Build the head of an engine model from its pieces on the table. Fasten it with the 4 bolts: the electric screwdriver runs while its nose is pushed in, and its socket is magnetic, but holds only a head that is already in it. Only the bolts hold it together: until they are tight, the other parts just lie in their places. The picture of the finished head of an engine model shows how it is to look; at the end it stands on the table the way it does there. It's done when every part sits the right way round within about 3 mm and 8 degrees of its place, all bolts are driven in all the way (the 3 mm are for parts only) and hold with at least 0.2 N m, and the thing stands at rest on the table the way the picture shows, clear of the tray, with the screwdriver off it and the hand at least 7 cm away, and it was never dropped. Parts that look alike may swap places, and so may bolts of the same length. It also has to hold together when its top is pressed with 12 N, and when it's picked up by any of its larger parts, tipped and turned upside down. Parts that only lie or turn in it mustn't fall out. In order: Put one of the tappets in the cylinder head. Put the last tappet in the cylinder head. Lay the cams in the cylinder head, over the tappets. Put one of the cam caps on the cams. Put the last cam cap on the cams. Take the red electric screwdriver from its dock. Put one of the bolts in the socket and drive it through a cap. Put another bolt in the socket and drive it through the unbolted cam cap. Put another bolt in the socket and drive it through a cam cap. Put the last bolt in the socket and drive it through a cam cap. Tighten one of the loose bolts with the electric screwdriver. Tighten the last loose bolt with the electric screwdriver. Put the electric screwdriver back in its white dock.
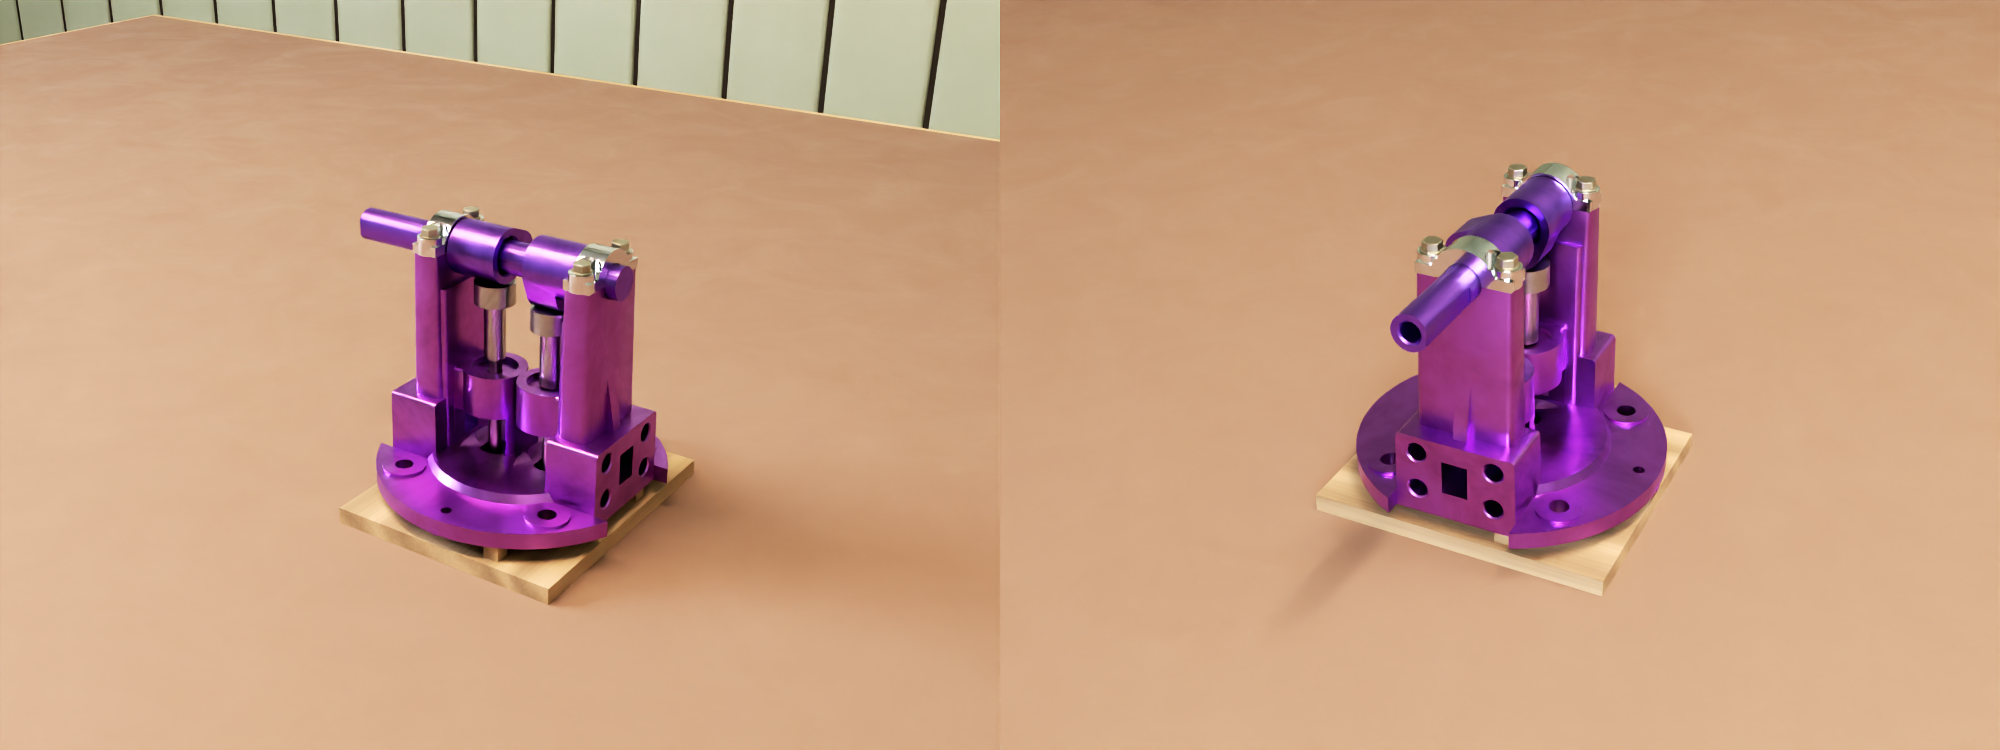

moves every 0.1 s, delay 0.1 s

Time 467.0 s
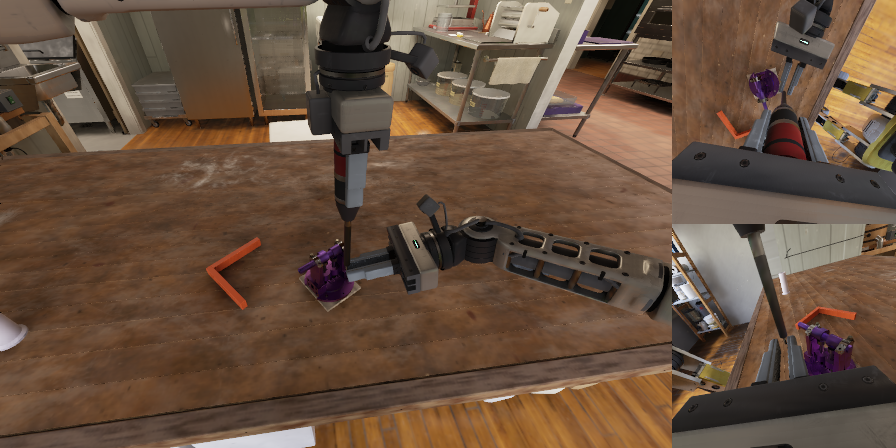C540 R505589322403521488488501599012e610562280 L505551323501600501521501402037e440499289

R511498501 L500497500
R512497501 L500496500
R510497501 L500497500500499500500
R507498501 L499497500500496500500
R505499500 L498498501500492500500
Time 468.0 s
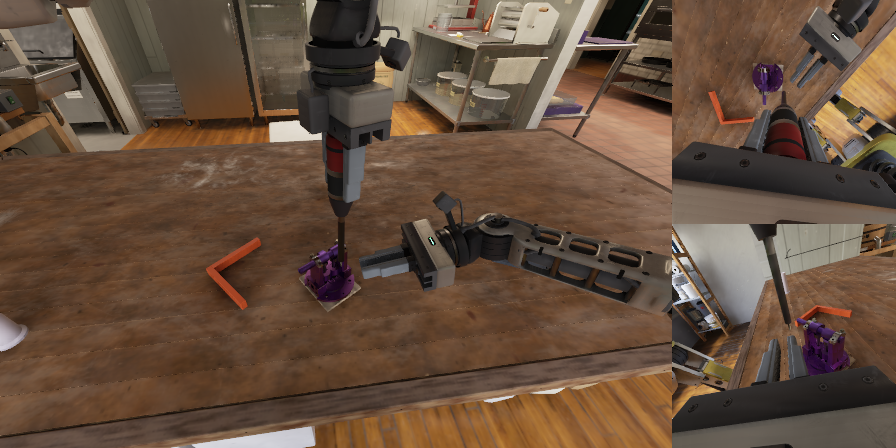C540 R511588323403521488488501599012e613560278 L503550325501600501552500415037e440497288

L493499504500476501500
L494500504500476500500
L494500504500476500500
L493500503500476500500
L494500504500476500500
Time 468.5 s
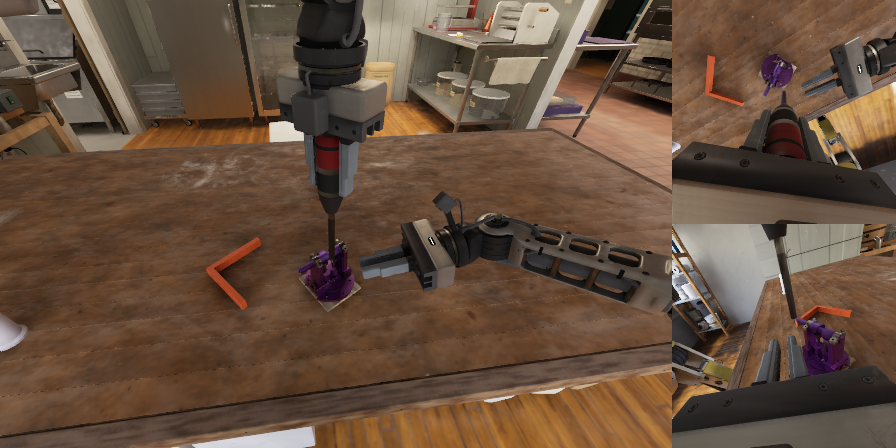C540 R511588323403521488488501599012e613560278 L499551327500600501584501446037e439495287

L494500504500476500500
L494499504501476500500
L493499505501476500500
L494499505500476500500e501494496
L495499505500478500500
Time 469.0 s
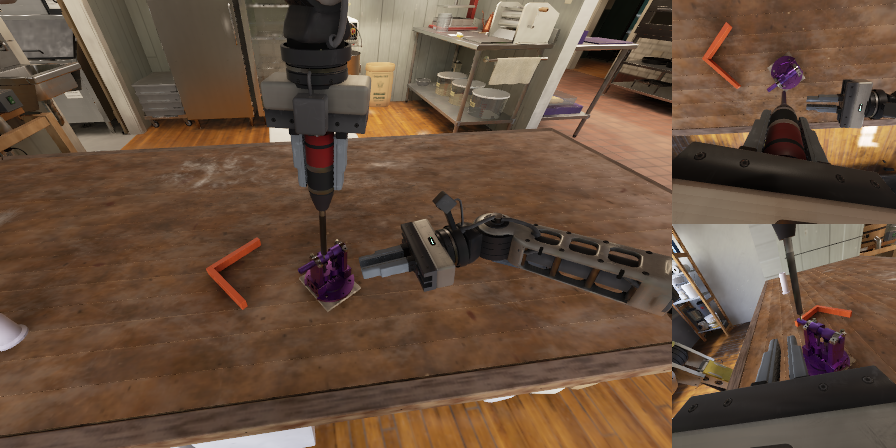C540 R511588323403521488488501599012e613560278 L496551329499600501599501488037e438494286

L496500504500481500500
L497504502500487500500
L499507501500494500500
L500507500
L500505500
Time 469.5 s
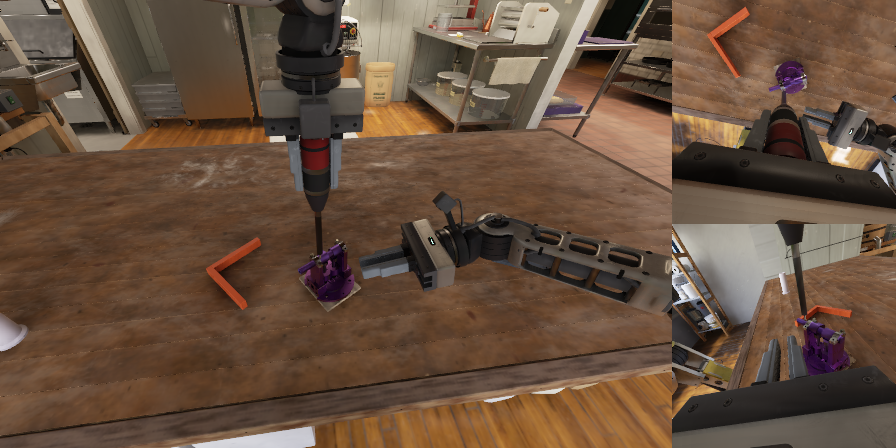C540 R511588323403521488488501599012e613560278 L494553331499600501599501513037e438493285

L500503500
hold
hold
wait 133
L500499499
L499500499
